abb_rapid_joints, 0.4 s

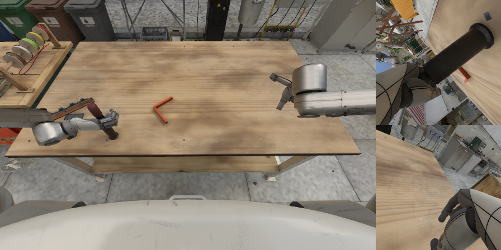R joints 70 84 -100 133 36 -77 125, 541 -401 192, 0 0 -100, 71 -70 0, 21, tips 15 25 122, 17 77 123, 7 47 80, -11 44 71. L joints 57 78 -111 85 -133 -60 113, 551 367 132, 94 -34 -7, 35 93 11, 0, tips 24 -79 123, 25 -85 108, 5 -91 120, -14 -84 114. Torso joints 766. Base. Head 0 58. Camera 123 1 689, 53 0 -85, 0 -100 0
T_ROB_R: MoveAbsJ [69.6,84.0,-99.7,132.7,35.9,-77.4,125.3], vmax, fine, tool0;
T_ROB_R: g_MoveTo 20.8;
T_ROB_R: Set_thumb [15.5,24.9,122.1];
T_ROB_R: Set_index [17.3,76.7,123.2];
T_ROB_R: Set_middle [6.8,47.2,80.0];
T_ROB_R: Set_ring [-10.9,43.6,71.1];
T_ROB_L: MoveAbsJ [57.1,78.1,-110.7,84.8,-133.0,-60.2,112.8], vmax, fine, tool0;
T_ROB_L: g_MoveTo 0.0;
T_ROB_L: Set_thumb [24.2,-78.7,122.9];
T_ROB_L: Set_index [25.0,-85.4,108.5];
T_ROB_L: Set_middle [5.3,-90.5,119.5];
T_ROB_L: Set_ring [-14.0,-84.3,114.1];
Set_torso [765.6];
Set_base [0.0,0.0,0.0];
Set_head [0.0,58.1];

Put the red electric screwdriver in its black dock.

T_ROB_R: MoveAbsJ [69.7,84.0,-99.6,132.6,36.0,-77.4,125.3], vmax, fine, tool0;
T_ROB_R: g_MoveTo 20.7;
T_ROB_R: Set_thumb [15.5,25.3,122.1];
T_ROB_R: Set_index [17.0,76.9,123.0];
T_ROB_R: Set_middle [6.9,46.9,79.3];
T_ROB_R: Set_ring [-10.9,43.8,71.3];
T_ROB_L: MoveAbsJ [56.7,77.9,-110.4,84.9,-132.4,-60.2,112.2], vmax, fine, tool0;
T_ROB_L: g_MoveTo 99.1;
T_ROB_L: Set_thumb [8.6,7.8,133.8];
T_ROB_L: Set_index [25.0,-112.7,134.6];
T_ROB_L: Set_middle [6.4,-109.9,134.8];
T_ROB_L: Set_ring [-11.5,-111.5,131.3];
Set_base [-0.1,-0.3,0.0];
